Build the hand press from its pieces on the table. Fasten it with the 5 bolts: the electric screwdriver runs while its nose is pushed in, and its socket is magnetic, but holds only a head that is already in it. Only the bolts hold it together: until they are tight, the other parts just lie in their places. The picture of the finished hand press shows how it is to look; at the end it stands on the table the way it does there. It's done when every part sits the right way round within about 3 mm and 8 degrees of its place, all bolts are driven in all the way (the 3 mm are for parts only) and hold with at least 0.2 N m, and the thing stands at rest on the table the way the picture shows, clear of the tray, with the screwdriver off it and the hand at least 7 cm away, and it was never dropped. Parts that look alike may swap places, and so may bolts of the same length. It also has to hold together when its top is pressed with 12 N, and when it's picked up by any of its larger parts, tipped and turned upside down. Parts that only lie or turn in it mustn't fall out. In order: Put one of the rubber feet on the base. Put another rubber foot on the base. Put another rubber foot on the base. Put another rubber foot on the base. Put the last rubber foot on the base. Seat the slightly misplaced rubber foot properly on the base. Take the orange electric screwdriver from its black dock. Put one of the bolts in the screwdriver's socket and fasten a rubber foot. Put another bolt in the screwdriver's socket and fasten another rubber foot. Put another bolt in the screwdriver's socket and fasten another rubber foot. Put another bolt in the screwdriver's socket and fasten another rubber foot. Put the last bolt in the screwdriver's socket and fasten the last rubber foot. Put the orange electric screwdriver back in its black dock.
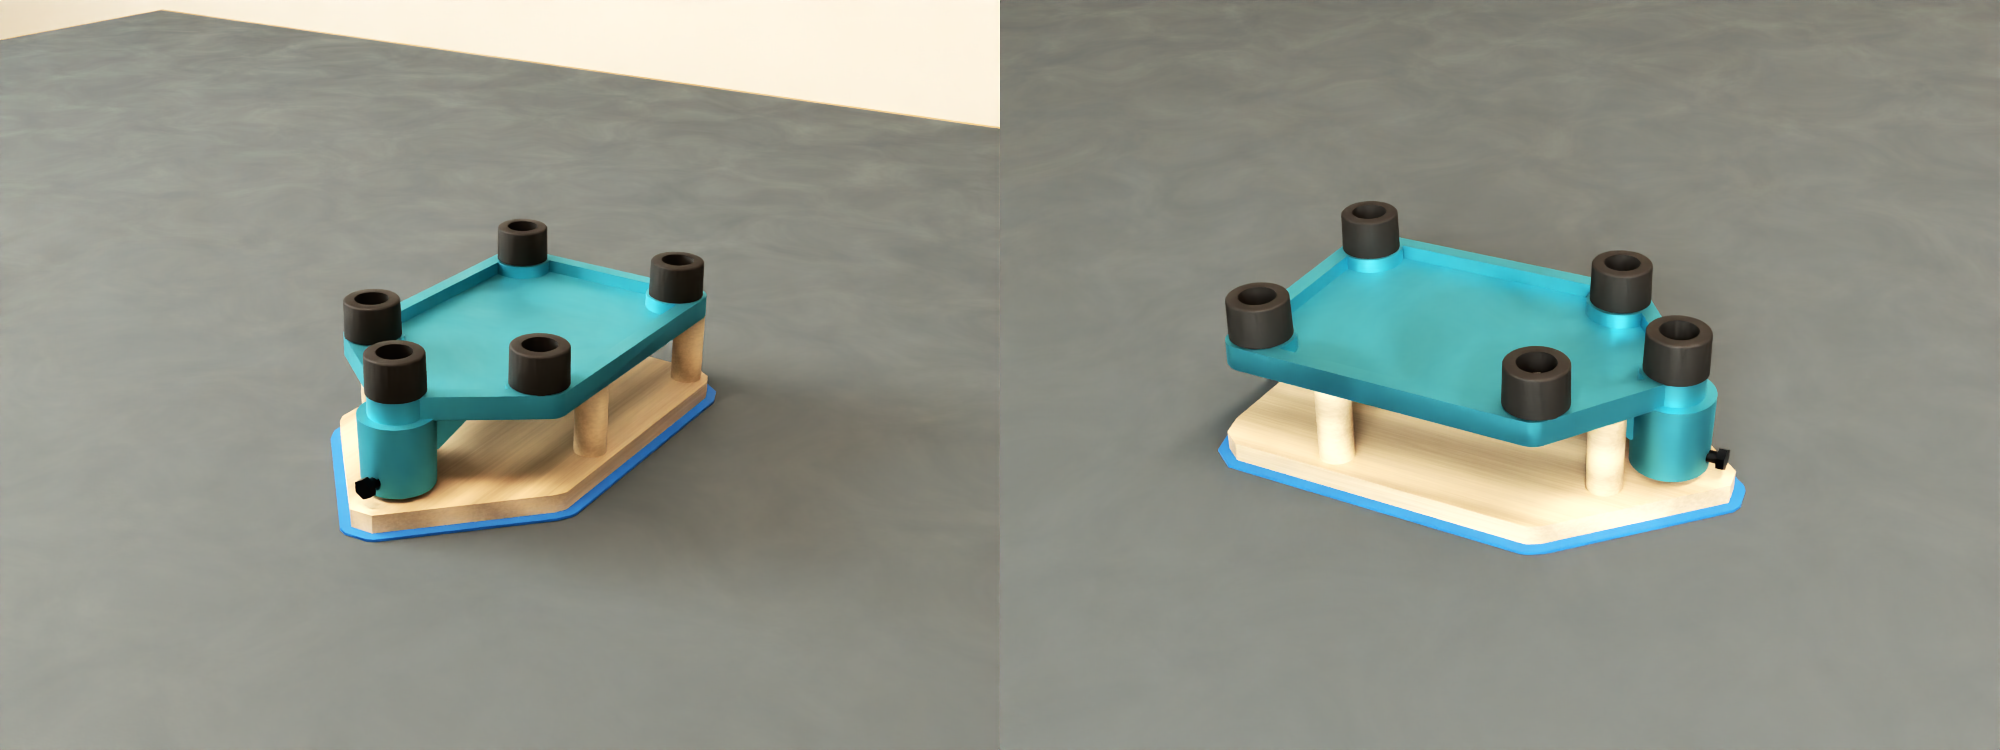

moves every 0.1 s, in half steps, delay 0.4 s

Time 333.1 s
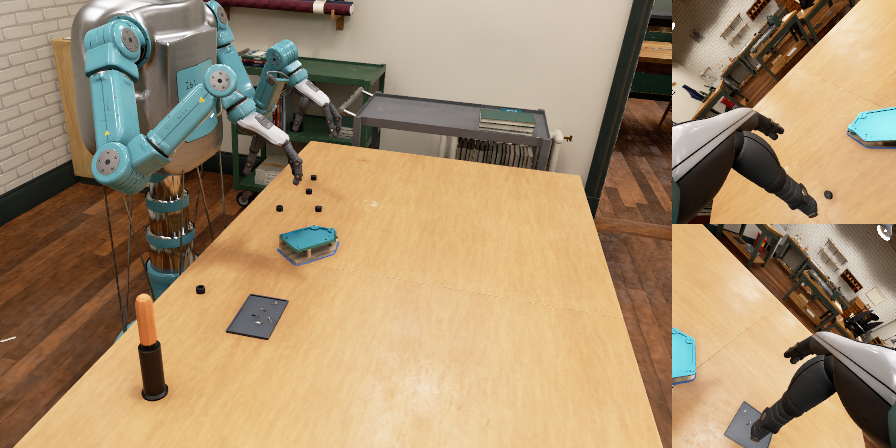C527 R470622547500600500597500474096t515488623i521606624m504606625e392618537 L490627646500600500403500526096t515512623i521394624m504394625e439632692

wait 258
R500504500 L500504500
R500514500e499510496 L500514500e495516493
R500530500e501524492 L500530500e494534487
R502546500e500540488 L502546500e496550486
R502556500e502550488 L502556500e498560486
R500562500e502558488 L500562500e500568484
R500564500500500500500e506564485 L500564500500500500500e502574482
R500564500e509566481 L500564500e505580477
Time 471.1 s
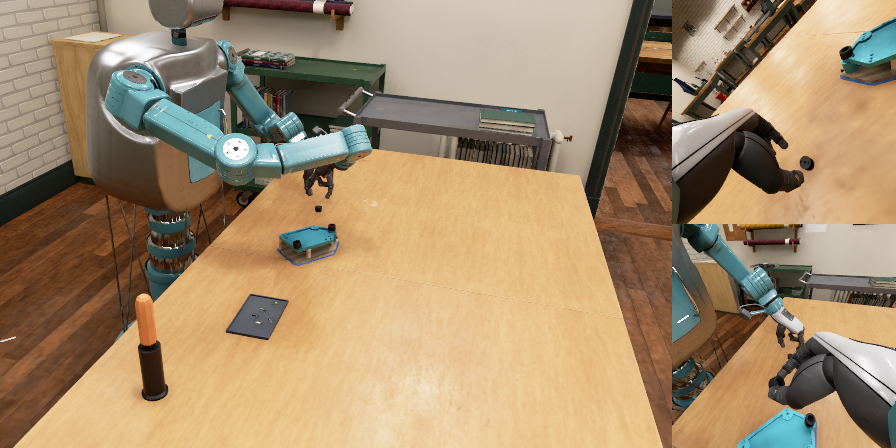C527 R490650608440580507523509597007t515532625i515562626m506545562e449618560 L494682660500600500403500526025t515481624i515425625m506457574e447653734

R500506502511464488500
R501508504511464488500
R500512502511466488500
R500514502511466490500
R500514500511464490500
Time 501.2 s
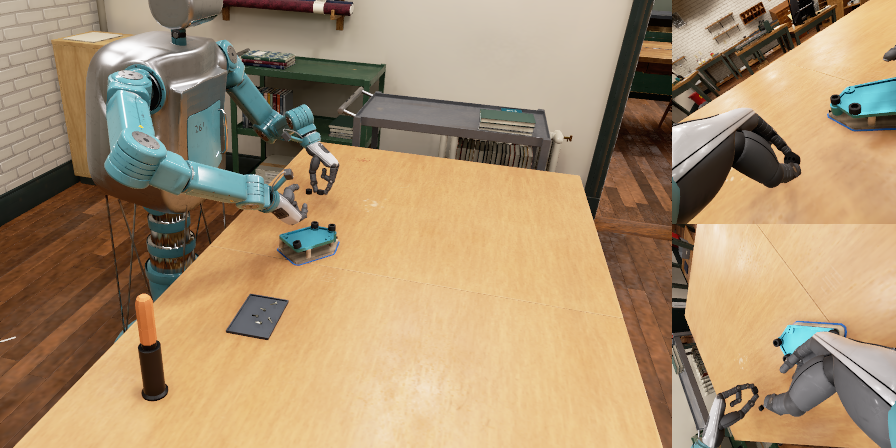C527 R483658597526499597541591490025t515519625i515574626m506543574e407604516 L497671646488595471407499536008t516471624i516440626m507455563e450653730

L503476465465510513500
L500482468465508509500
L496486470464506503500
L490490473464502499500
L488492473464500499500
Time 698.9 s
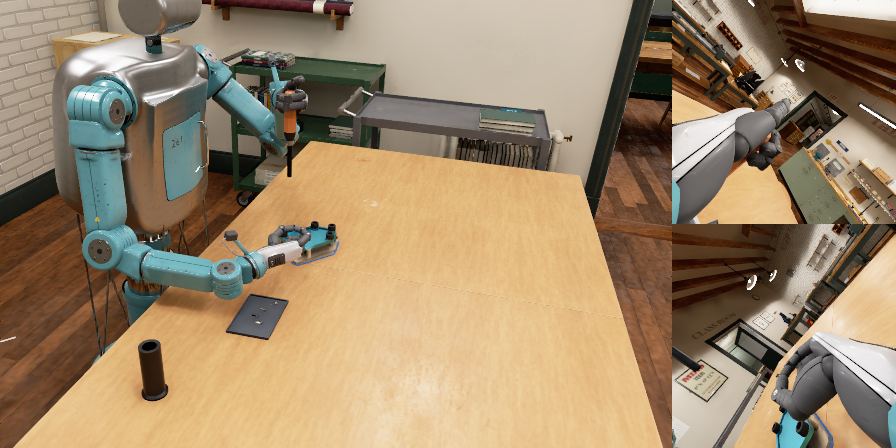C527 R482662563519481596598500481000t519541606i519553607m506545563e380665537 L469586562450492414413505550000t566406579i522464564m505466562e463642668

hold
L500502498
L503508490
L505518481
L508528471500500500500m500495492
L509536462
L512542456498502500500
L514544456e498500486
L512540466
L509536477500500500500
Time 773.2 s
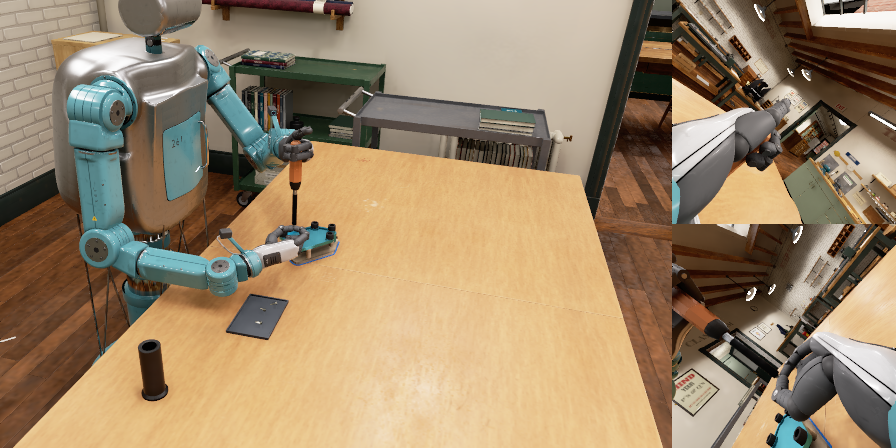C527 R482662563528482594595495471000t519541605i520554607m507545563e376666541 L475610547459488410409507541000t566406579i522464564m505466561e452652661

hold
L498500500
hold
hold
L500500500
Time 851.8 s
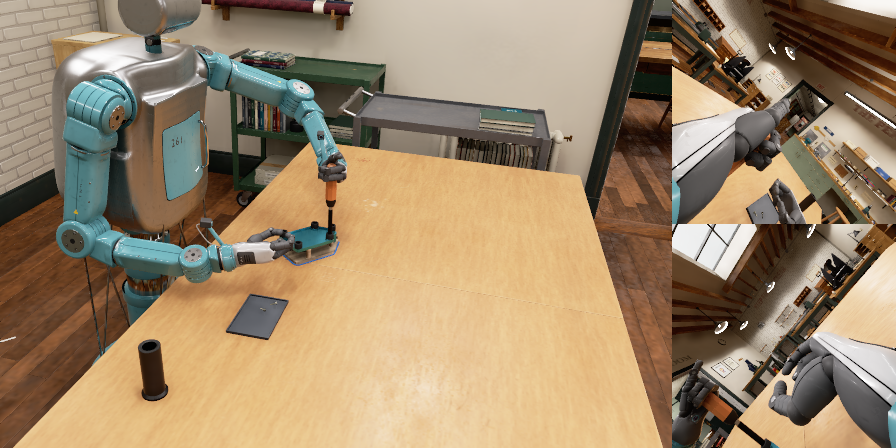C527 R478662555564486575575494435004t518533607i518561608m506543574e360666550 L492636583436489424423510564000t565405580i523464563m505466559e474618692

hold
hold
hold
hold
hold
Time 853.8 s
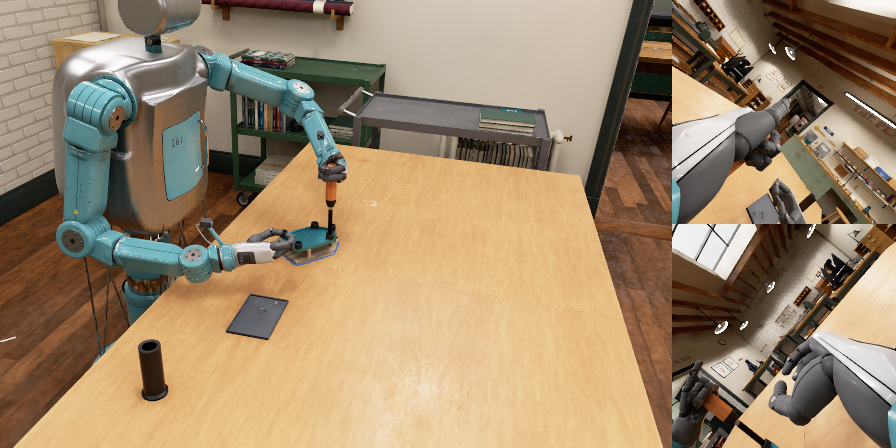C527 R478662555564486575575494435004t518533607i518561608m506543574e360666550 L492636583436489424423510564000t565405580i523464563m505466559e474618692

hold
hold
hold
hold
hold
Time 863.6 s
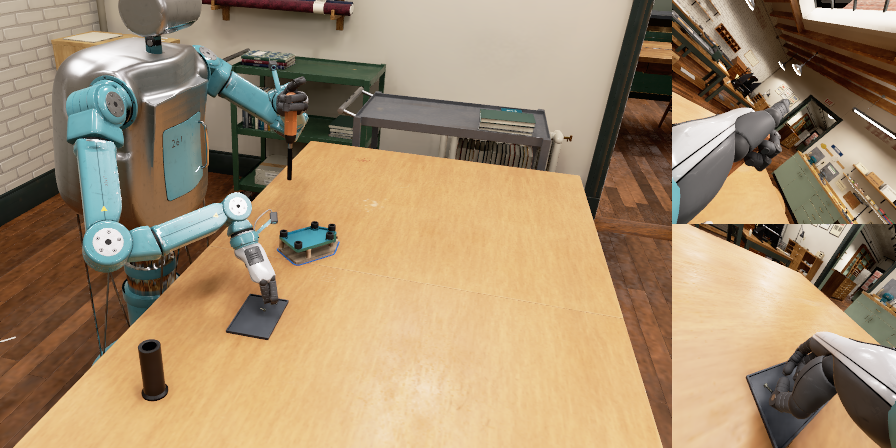C527 R471692527519598507537500407007t517532604i518564605m506543572e390649508 L469586562450487414413507550000t565405580i523463562m505466558e470632677

R500508500
R500508500
R500506500
hold
hold
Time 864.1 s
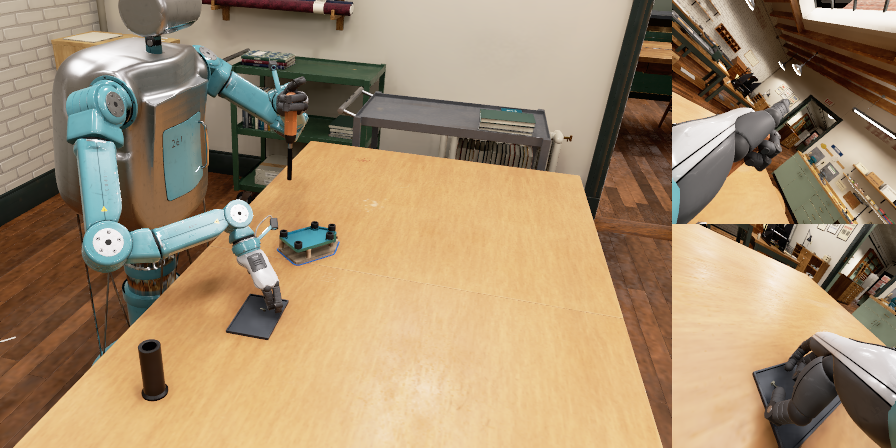C527 R472695527519598508542500409018t517524606i517570608m506543574e389650508 L469586562450487414413507550000t565405580i523463562m505466558e470632677

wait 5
R498502500
hold
R500502500
R500502500
R500502500
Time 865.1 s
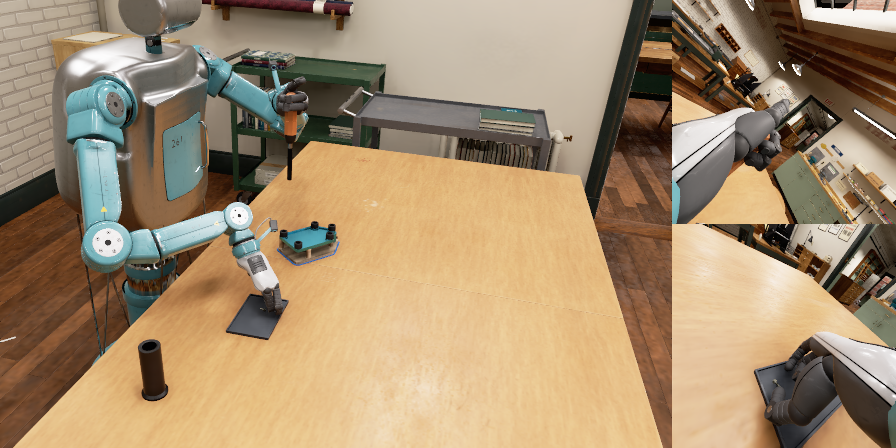C527 R472696527519598508542500409018t517524606i517570608m506543574e389650509 L469586562450487414413507550000t565405580i523463562m505466558e470632677

R500502500
Rt500500501
R500502500
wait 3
Re485522526
Rt500501500i500499500
Rt501504499i501497499m500500498
R500504500t501505498i501495498m500500497
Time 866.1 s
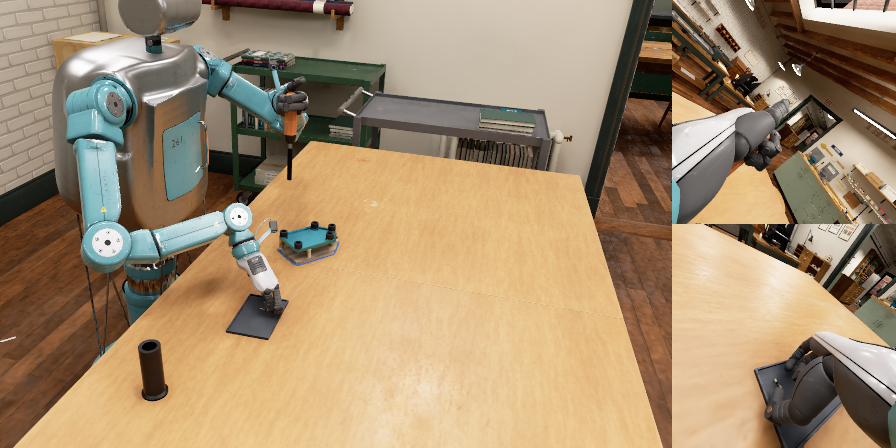C527 R472697527519598509542500409018t517524607i517570608m506543574e389650509 L469586562450487414413507550000t565405580i523463562m505466558e470632677

Rt501506498i501495498m500500497
Ri500496499m500500497
Rt500504500m500500497
Rt500502500m500500497
Rt500503500i500498500m500500497
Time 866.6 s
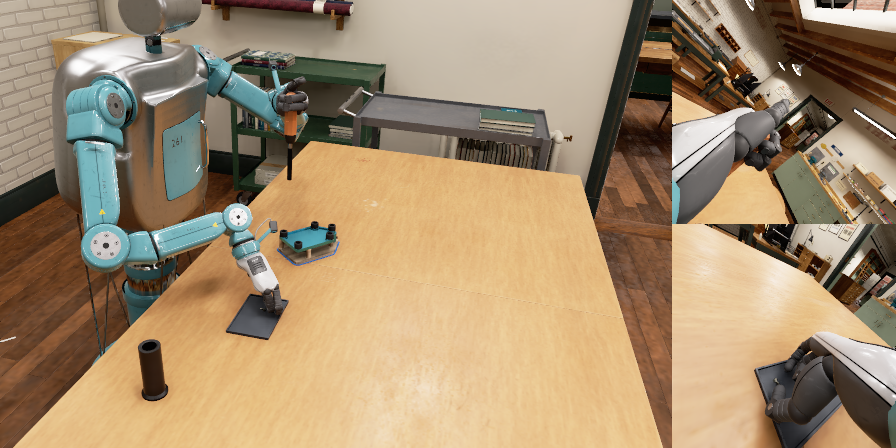C527 R472697527519598509542500409011t517528605i518565606m506543572e387653512 L469586562450487414413507550000t565405580i523463562m505466558e470632677

Rm500500497
Rt500504499i500497500m500500497
Rm500500497
R500502500t500503499i500497500
R500502500t500503500i500497500m500501498
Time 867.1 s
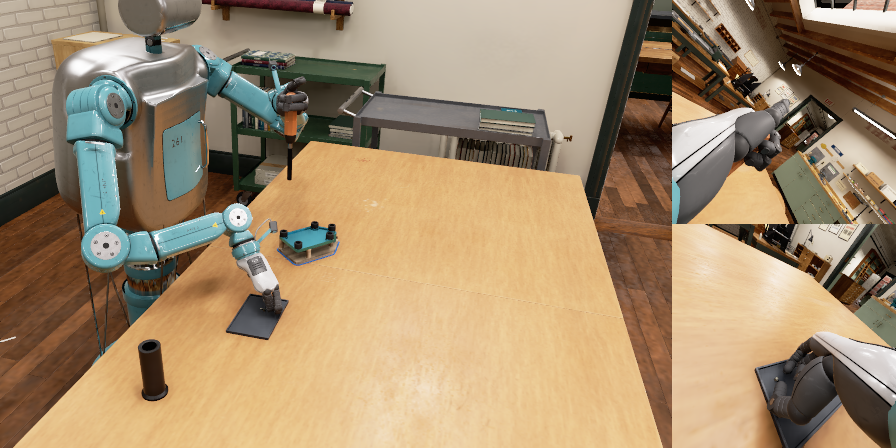C527 R472697527519598509542500409006t518532605i518562606m506544567e387653512 L469586562450487414413507550000t565405580i523463562m505466558e470632677

R500502500i500497500
R500502500m500501499
Rt500503500i500497500
R500504500
Rt500501500i500499500
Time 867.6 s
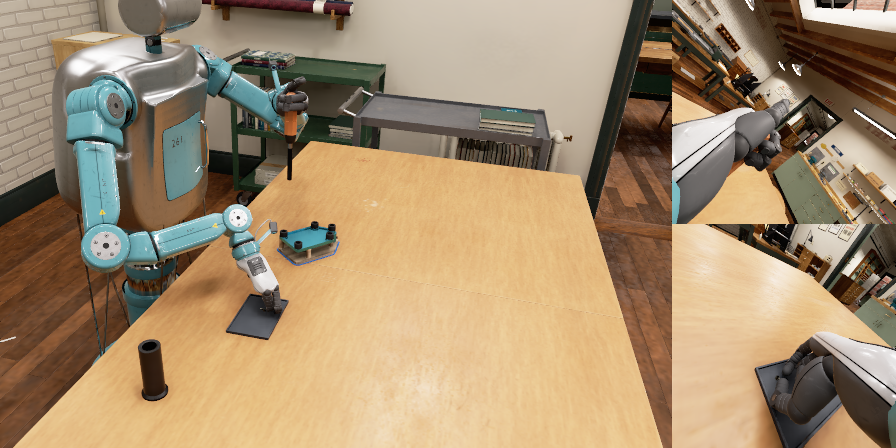C527 R472697527519598508542500409000t518537604i519558606m506544563e387653512 L469586562450487414413507550000t565405580i523463562m505466558e470632677

Rt500499501i500501501
Rt500498501i500502501m500500502
Rt500500501i500500501
hold
Rt500502500i500498500
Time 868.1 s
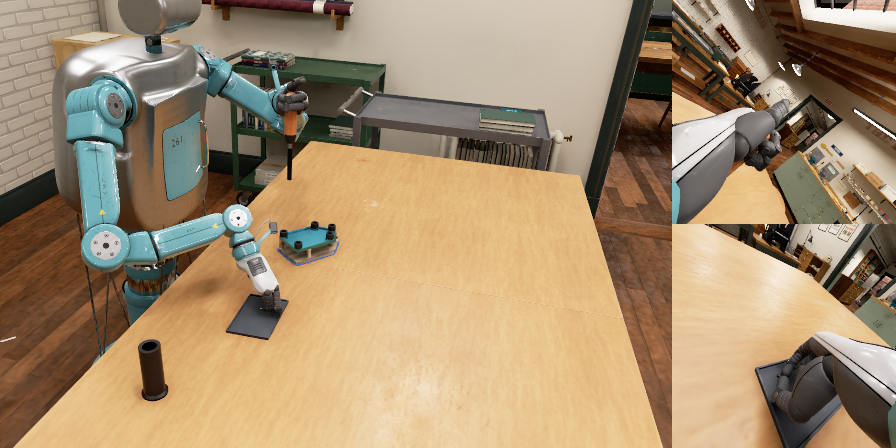C527 R472697527519598508542500409000t518539604i519555605m506545563e387653512 L469586562450487415413507550000t565405580i523463562m505466558e470632677

R500502500t500503500i500497500m500500499
hold
hold
R500504500t500503499i500498499
Ri500497499
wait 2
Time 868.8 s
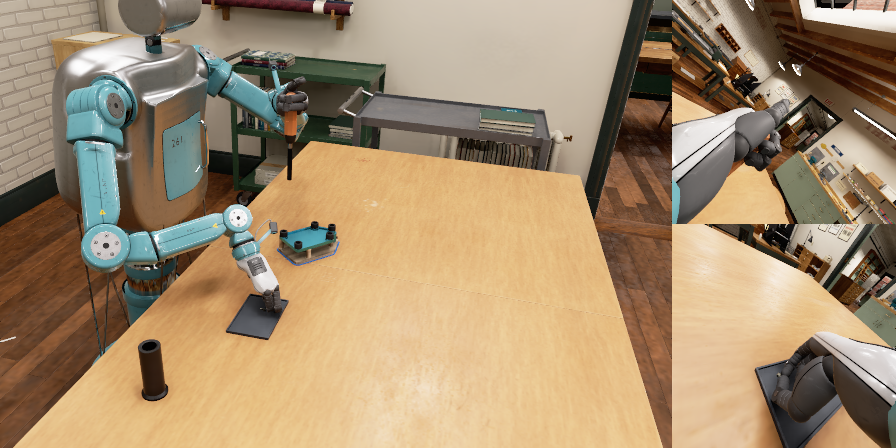C527 R472697527519598508542500409000t518540605i519554606m506545564e387653512 L469586562450487414413507550000t565405580i523463562m505466558e470632677

Ri501497499m500500499
hold
Rt501504499
Re452590664
hold
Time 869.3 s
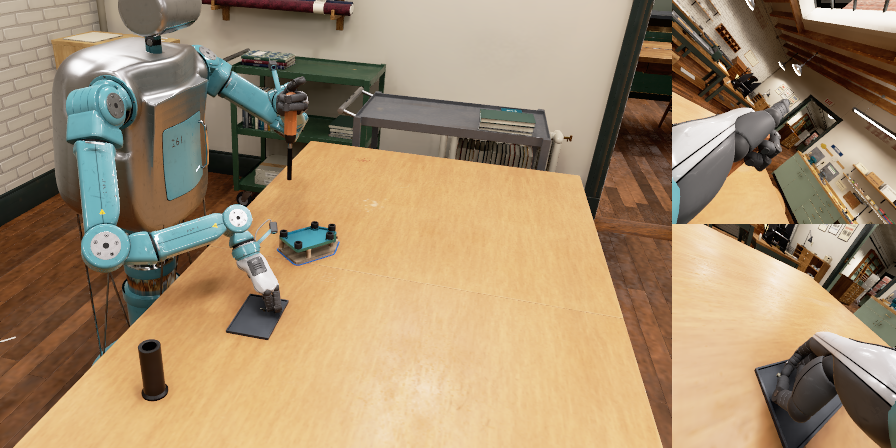C527 R472697527519598508542500409000t518540605i519554606m506545564e387653512 L469586562450487414413507550000t565405580i523463562m505466558e470632677

Rt500504498i500496498
hold
hold
hold
hold
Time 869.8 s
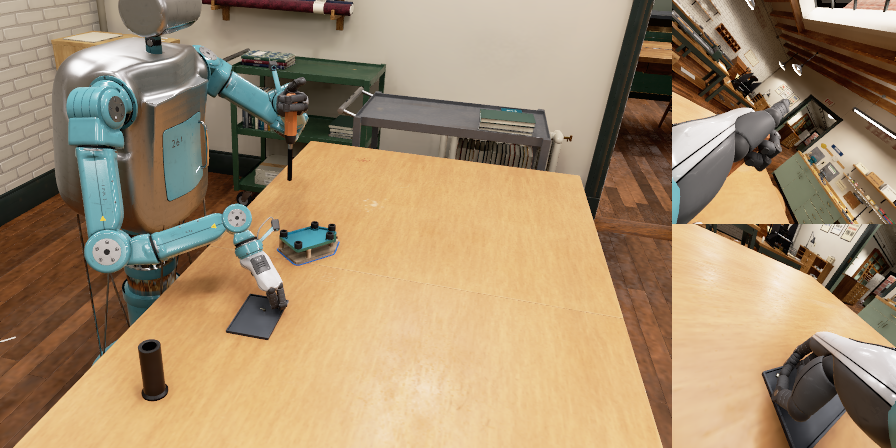C527 R473697528520598510543500410000t518541605i520554607m506545563e382663529 L469586562450487415413507550000t565405580i523463562m505466558e470632677

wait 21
R498502500
R498500500
R500496500
R500490500
R500484500
R500482500
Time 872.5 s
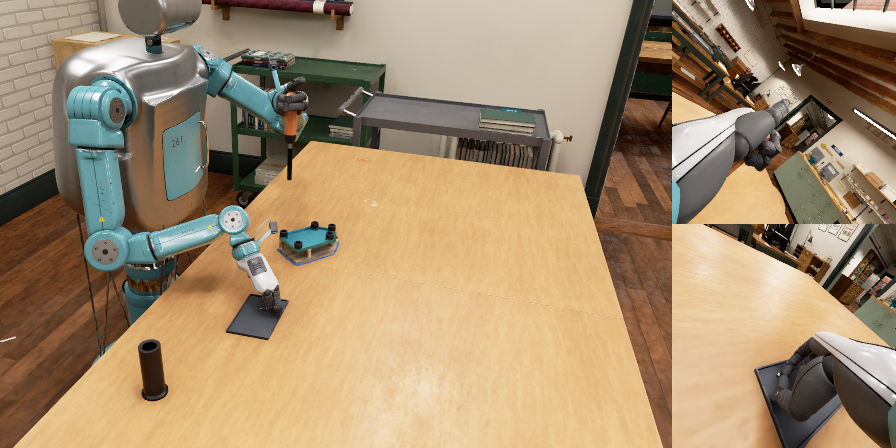C527 R472697527519598508542500409000t518541605i519554607m506545563e381664533 L469586562450487414413507550000t565405580i523463562m505466558e470632677

R500470502
R503450504i501496498
R503444508504498497500
R506456511511494494500
R506474511521488493500
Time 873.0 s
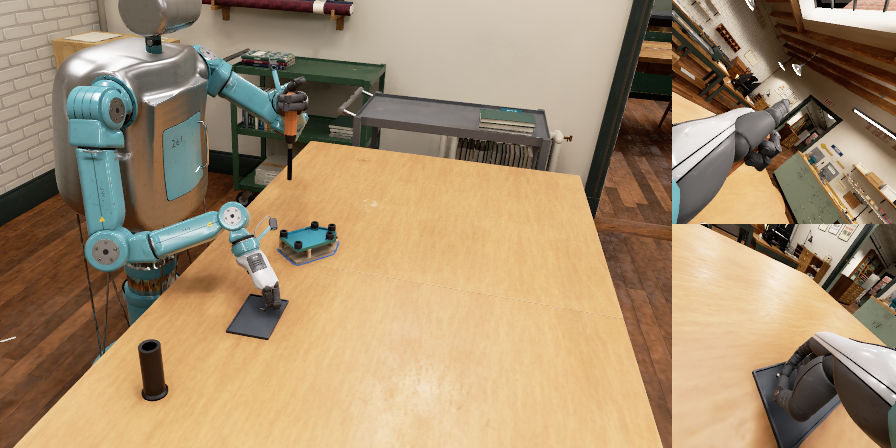C527 R472694527519598508542500409000t518541605i519554607m506545563e382664532 L469586562450487414413507550000t565405580i523463562m505466558e470632677

R505486509527484490500
R505490509531482488500e477494481
R506488511530482486500
R506486513530482486500
R506486515531482488500
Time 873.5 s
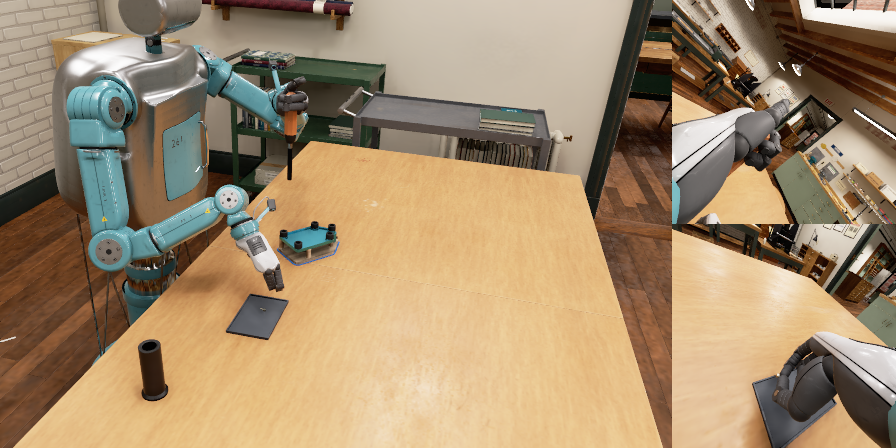C527 R473683530522596520547507412000t518541605i519554607m506545563e383663531 L469586562450487415413507550000t565405580i523463562m505466558e470632677

R508486515531482488500
R510488515531482488500
R508488517531482488500
R508486517530482486500
R508486517530482486500
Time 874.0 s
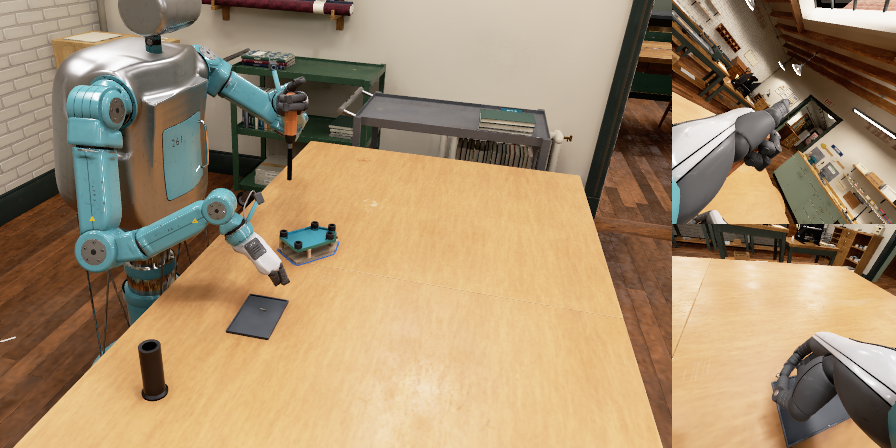C527 R475679534527583549562524426000t518541605i519554607m506545563e378662528 L469586562450487414413507550000t565405580i523463562m505466558e470632677

R510486515531482488500
R510488517533482487500
R510488517533480487500
R510488517531482488500
R510490515531482488500
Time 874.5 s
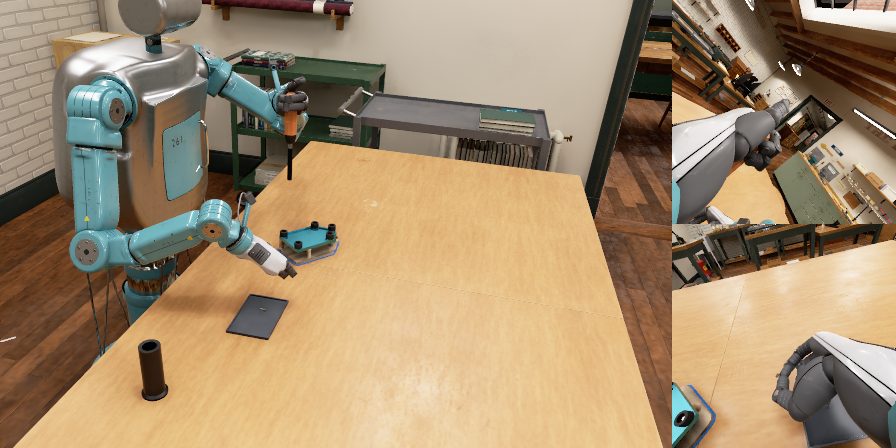C527 R477675540525563573577533445000t518541605i519554607m506545563e378662526 L469586562450487414413507550000t565405580i523463562m505466558e470632677

R508494513531482488500
R505496509530482486500
R504494512530486482500
R501492520527494478500
R496492527525502474500
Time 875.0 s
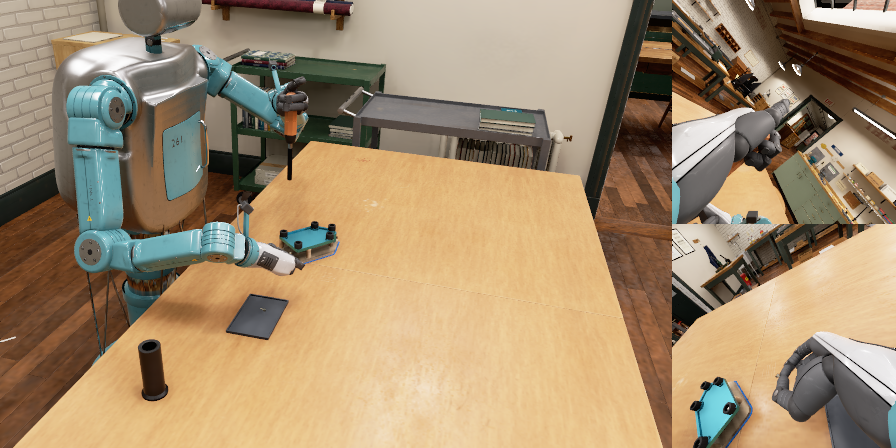C527 R480671545516537591588536470000t518541605i519554607m506545563e382661526 L469586562450487414413507550000t565405580i523463562m505466558e470632677

R490494530524506472500
R488496530524506472500e479514539
R489498526524506472500e481510527
R493500521524506472500e487508526
R495498521524506470500e498506529
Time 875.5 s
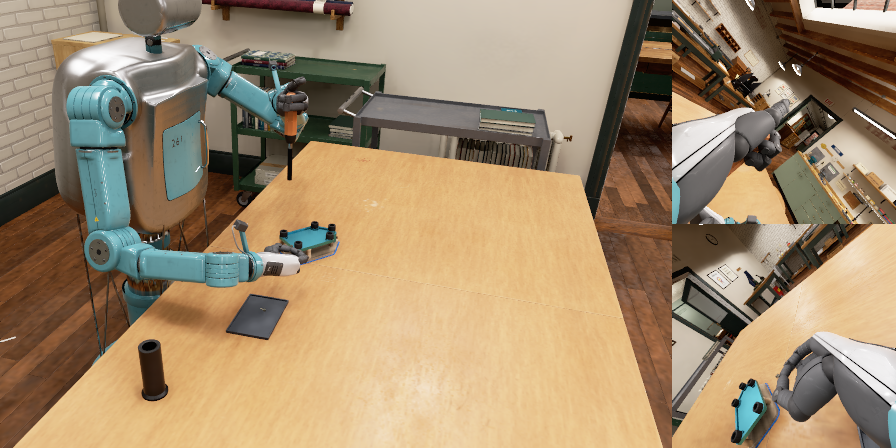C527 R480669549514513598595526483000t518541605i519554607m506545563e383663532 L469586561450487414413507550000t565405580i523463562m505466558e470632677

R499494524519504477500t501504498e501504520
R506486529511502488500e499500506
R513482533505500495500e497498492
R514482528e498496484
R513486520
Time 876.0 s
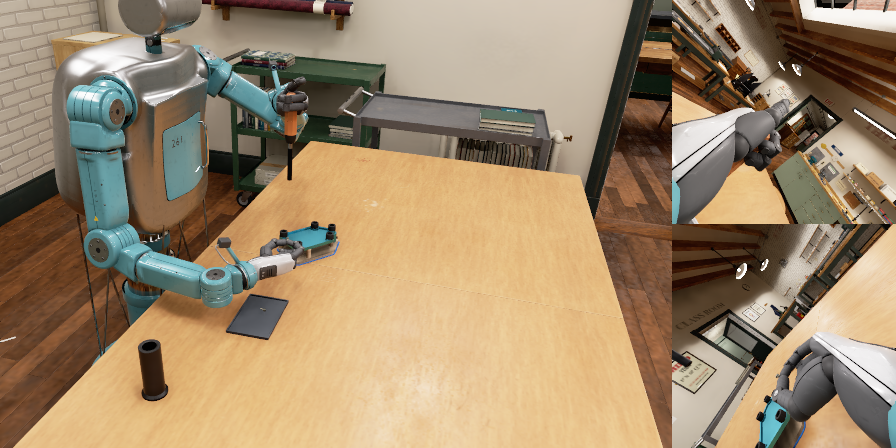C527 R478667556519485597598503481000t518541605i519554607m506545563e380666542 L469586562450487414413507550000t565405580i523463562m505466558e470632677

R510488513e500498486
R507492509
hold
hold
hold
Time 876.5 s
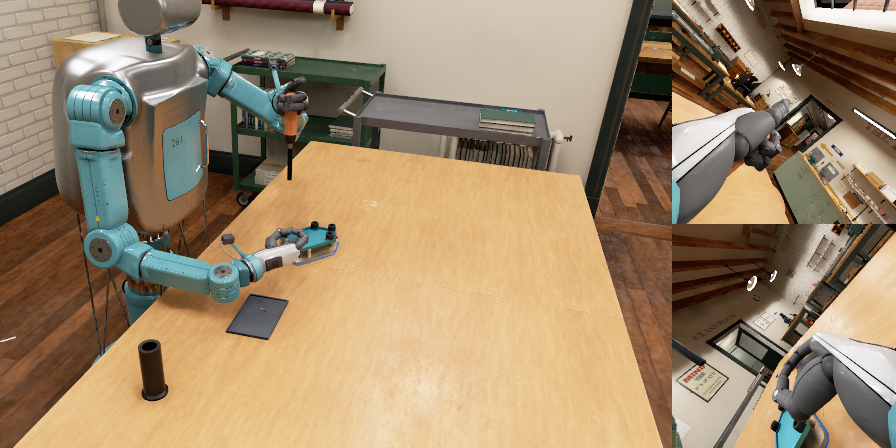C527 R481663563519481596598500481000t518541605i519554607m506545563e380666539 L469586561450487414413507550000t565405580i523463562m505466558e470632677

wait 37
R500500500500502500500 L501502496502496498500
R498500500500506500500 L503510490502494500500
R498500500500510500500 L505518481502490500500
R498500500500514500500e479502507 L510524472502488500500
R500500500500518500500e474500502 L514530466502484500500
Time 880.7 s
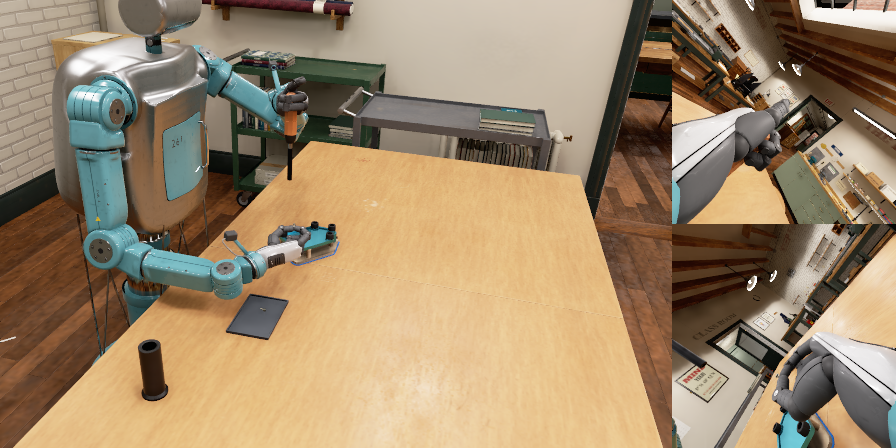C527 R482662563519481596598500481000t518541605i519554607m506545563e380666539 L469586561450487414413507549000t565405580i523463562m505466558e470632676

R498500500500520500500e472500502 L515536462502482500500
R498500500500518498500e475500505 L515538462502480500500
R498500502500516498500 L513534464502480500500
R500500500500512500500e485500508 L510530470502484500500
R498500500500510500500 L507528481
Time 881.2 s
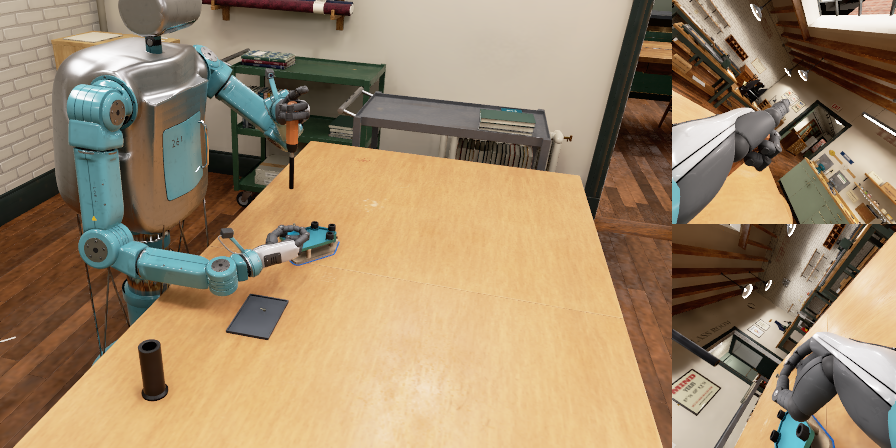C527 R482662563530481593595500469000t518541605i519554607m506545563e374666540 L472592555460488409408506540000t565405580i523463562m505466558e463641667

L505526489500496500500
Rt501504498 L501526494
L500526498
L500520498
L500516500
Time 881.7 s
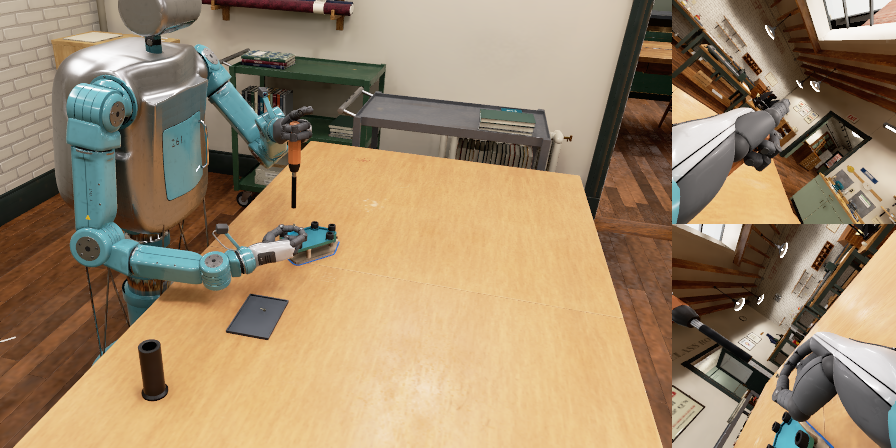C527 R482662563541481589591499458000t518541605i519554607m506545563e370666542 L476601547471489405404506528000t565405580i523463562m505466558e455648659

L500510500
L500508500
hold
hold
hold
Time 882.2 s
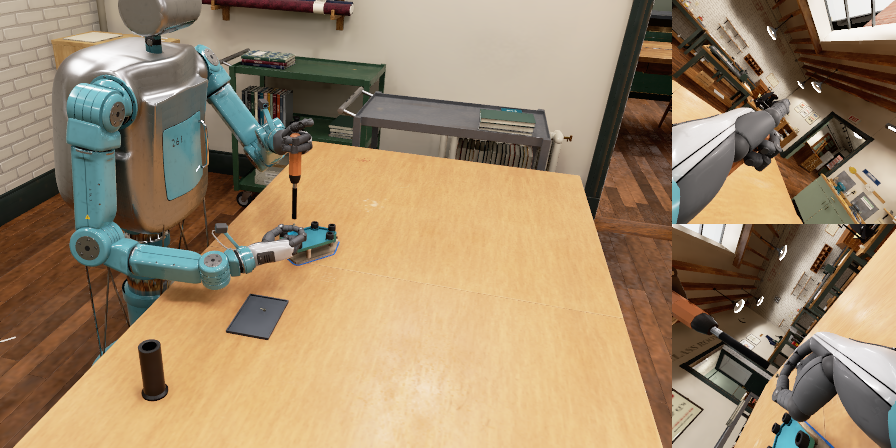C527 R482662563541481589591499458000t518541605i519554607m506545563e370666542 L476606547472488405404506528000t565405580i523463562m505466558e452651660

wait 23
L498502502
L498504502
L498506502
L498506502
L498506502
hold
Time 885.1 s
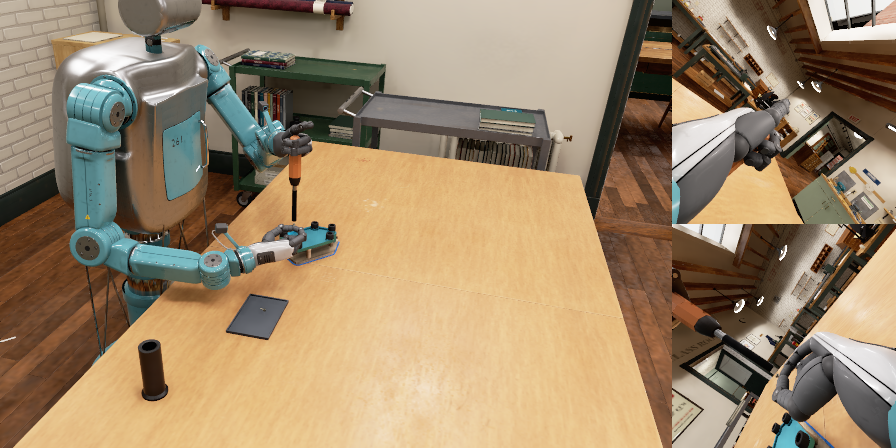C527 R482662563541481589591499458000t518541605i519554607m506545563e370666542 L476608547472488405404506528000t565405580i523463562m505466558e451651660

Rt502504498
L500500500
hold
hold
hold
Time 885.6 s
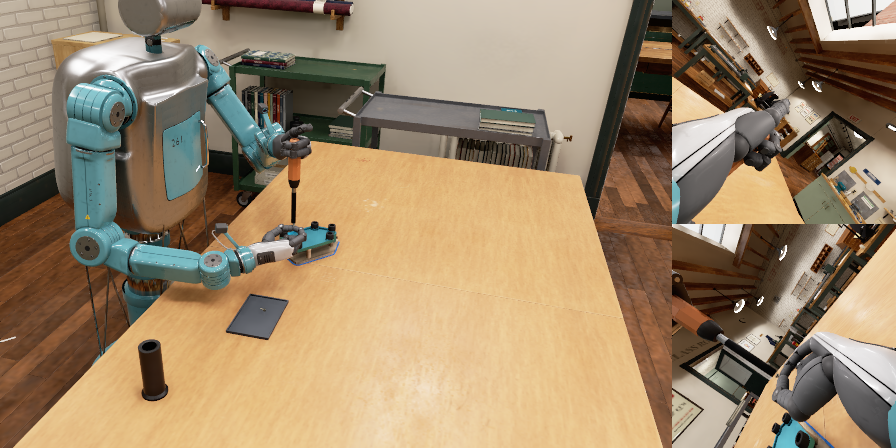C527 R482662563541481589591499458000t518541605i519554607m506545563e370666542 L475609547472488405404506528000t565405580i523463562m505466558e451652661

Rt500504498
hold
hold
hold
hold
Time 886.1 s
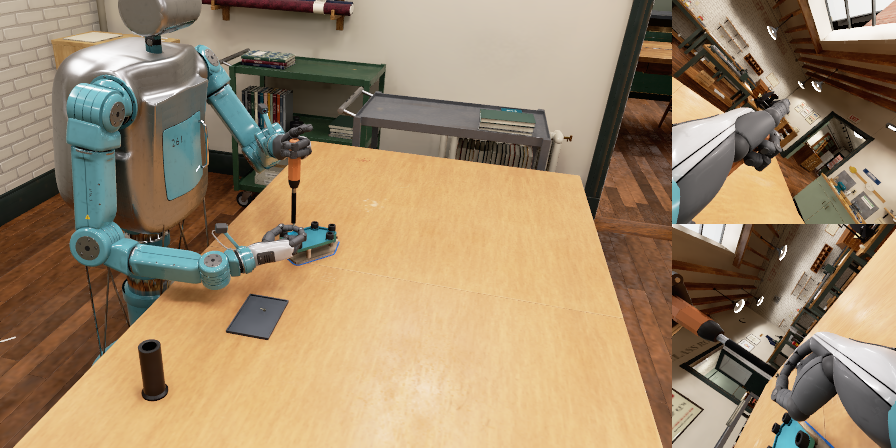C527 R482662563541481589591499458000t519541605i519554607m506545563e370666542 L475609547472488405404506528000t565405580i523463562m505466558e451652661

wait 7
L500500500
hold
L500502500
hold
hold
hold
hold
Le489508493
hold
hold
hold
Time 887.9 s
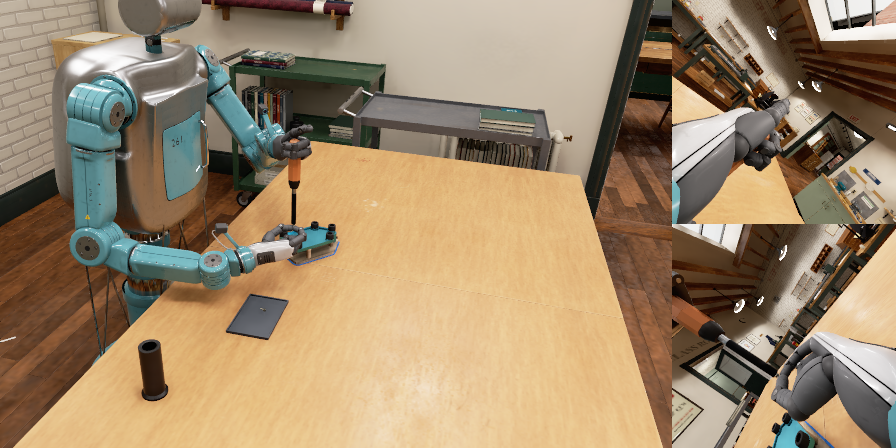C527 R482662563541481589591499458000t519541605i519554607m506545563e370666542 L475609547472488405404506528000t565405580i523463562m505466558e450652661

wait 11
L500500500
hold
L500502500
hold
hold
hold
Rt500504498 L500500500
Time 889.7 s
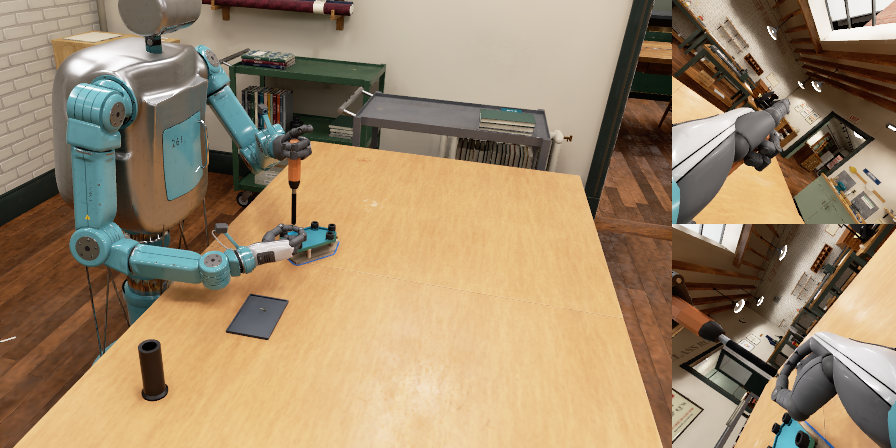C527 R482662563541481589591499458000t519541605i519554607m506545563e370666542 L475609547472488405404506528000t565405580i523463562m505466558e449653660

hold
L500502500
hold
Rt500504498
hold
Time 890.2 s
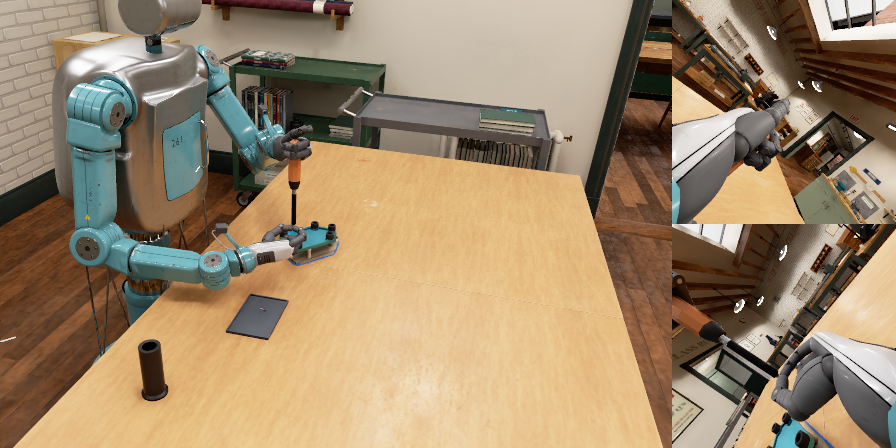C527 R482662563541481589591499458000t519541605i519554607m506545563e370666542 L475610547472488405404506528000t565405580i523463562m505466558e449653660

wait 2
Ri501495498
Le454524472
hold
Ri500496497
hold
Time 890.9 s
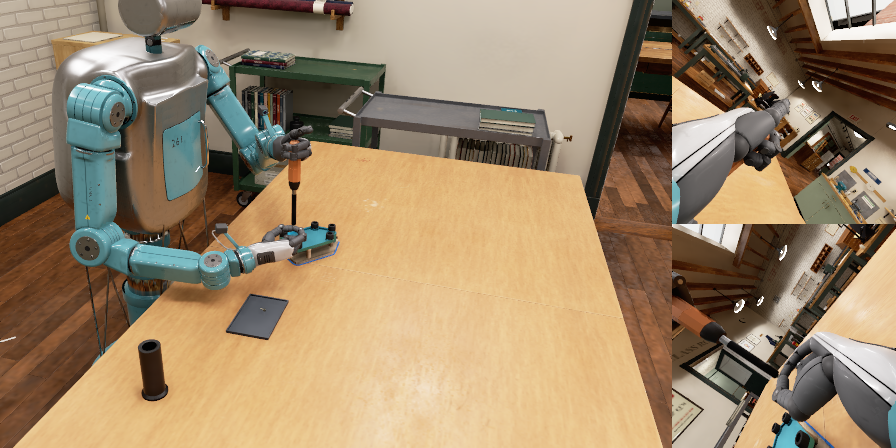C527 R482662563541481589591499458000t518541605i519554607m506545563e370666542 L475610547472488405404506528000t565405580i523463562m505466558e449653660

hold
hold
hold
L498500500
hold
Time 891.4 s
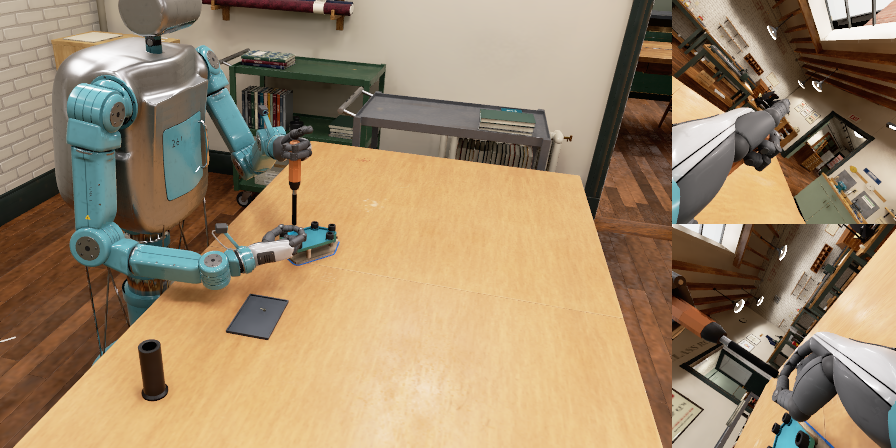C527 R482662563541481589591499458000t518541606i519553607m506545563e370666542 L476610547472488405404506528000t565405580i523463562m505466558e443656657

hold
L500500500
hold
R500500500500498500500
R502498500500492500500
R502498500500484500500
R502500500500480500500
R500500500500482500500
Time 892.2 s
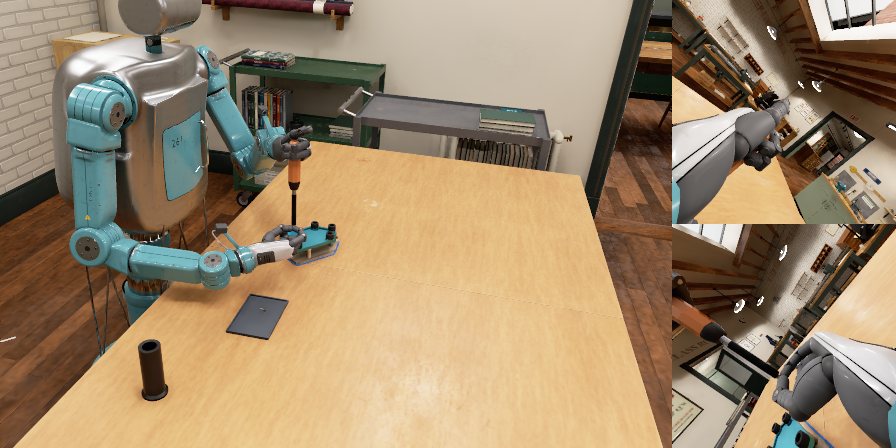C527 R482662563541481589591499458000t518541606i519553607m506545563e370666542 L475610547472488405404506528000t565405580i523463562m505466558e443656657

L500500500
R498498498500504500500
R498498500500520500500
R498498502500530500500e464506535
R498498502500534500500e462504535
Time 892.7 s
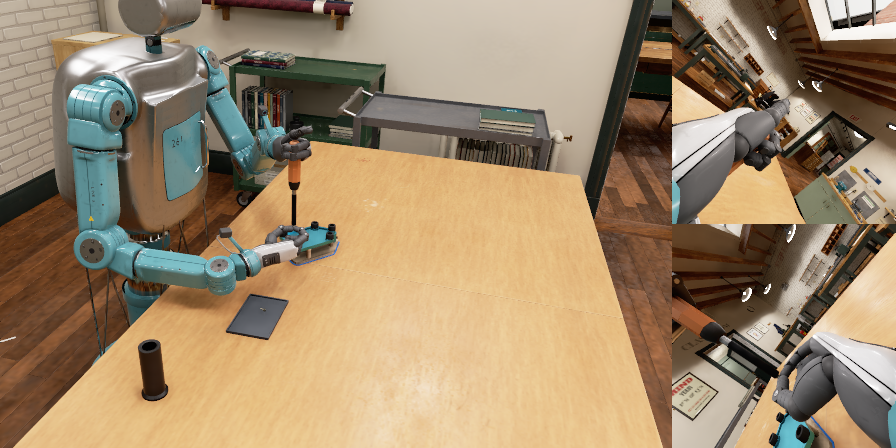C527 R482662563528481594596499471000t518541606i519553607m506545563e375665537 L475610547472488405404506528000t565405580i523463562m505466558e443656657

R498500502500530500500e470502532
R498500502500522500500
R498500500500508500500
R500500498500492500500
R502500498500482500500
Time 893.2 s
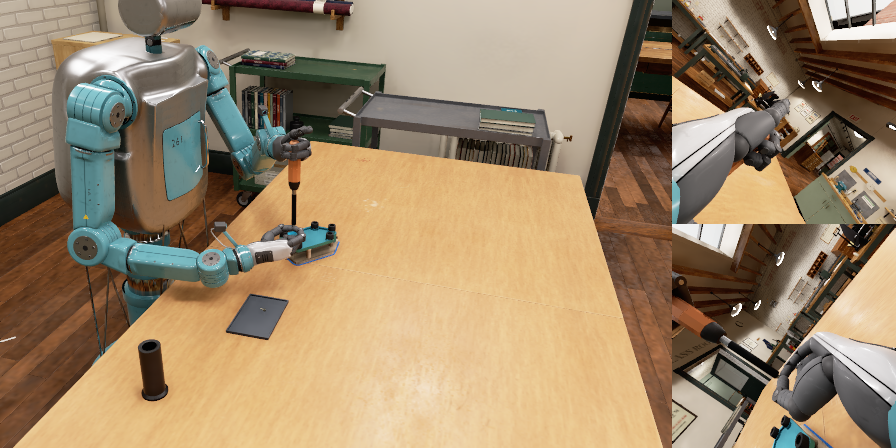C527 R482662563549481585586499449000t518541606i519553607m506545563e367666545 L475610547472489405404506528000t565405580i523463562m505466558e443656657

R504498497500480500500
R502498500500484500500
hold
hold
hold
